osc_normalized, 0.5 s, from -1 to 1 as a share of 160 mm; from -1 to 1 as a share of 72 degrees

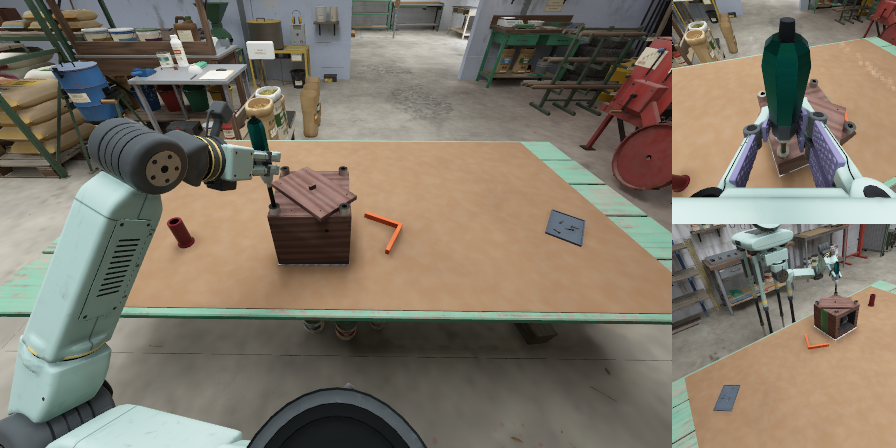R 703 149 322, 82 -31 -48, -34 -94 1, 28. Base. Head 0 43. Camera 239 0 581, 73 0 -68, 0 -100 0

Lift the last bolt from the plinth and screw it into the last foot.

[0.006, 0.001, -0.022, 0.000, 0.000, 0.000, 1.00, 0.000, 0.000, 0.000, 0.000, 0.000]
